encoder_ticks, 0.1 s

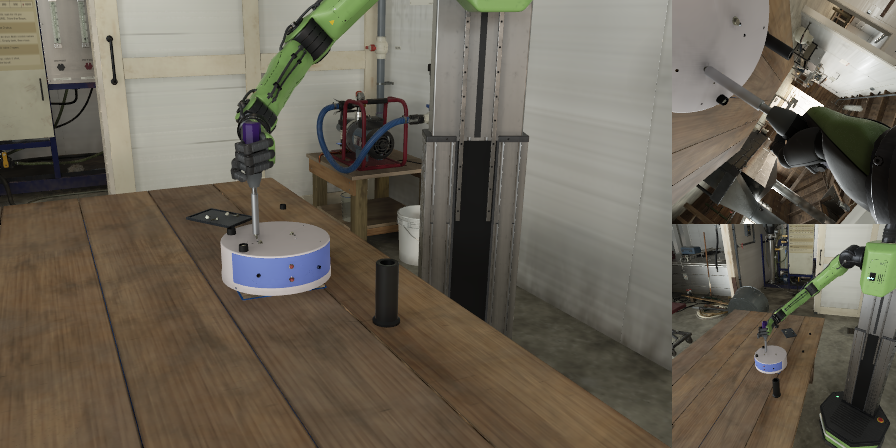R joints -14 48 70 26 -44, 483 -537 244, 83 -55 -13, 53 84 -13, 0, tips 36 65 102, 20 38 69, 5 37 67, -9 33 64. Torso joints 887. Base. Camera 1628 -306 508, -95 -3 -31, -3 100 -1
1888,2594,2840,2340,1544,0,36,65,102,20,38,69,5,37,67,-9,33,64,887,0,0,2048

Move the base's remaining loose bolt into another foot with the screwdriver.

1884,2600,2859,2313,1557,0,34,71,99,21,45,54,5,44,55,-10,42,49,887,0,0,2048
